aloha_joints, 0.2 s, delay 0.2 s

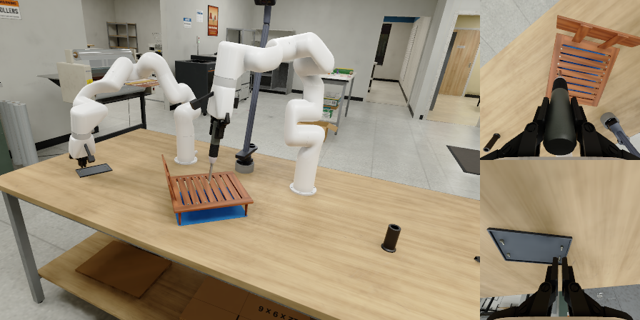R joints 96 -33 -121 120 -59 56 -61, 468 -624 75, -10 -29 -95, 95 -31 -1, 5. L joints -34 -13 57 105 15 75 -15, 467 82 353, 9 -10 -99, -58 -82 3, 31. Camera 1315 540 646, -85 -37 -38, -42 91 5
[-0.595, -0.224, 1.001, 1.831, 0.254, 1.316, -0.254, 0.35, 1.671, -0.570, -2.105, 2.094, -1.035, 0.979, -1.067, 0.06]

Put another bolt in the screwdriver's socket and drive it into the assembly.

[-0.628, -0.019, 1.157, 1.833, 0.019, 1.290, -0.009, 0.00, 1.742, -0.624, -2.213, 2.061, -1.141, 0.979, -0.978, 0.09]
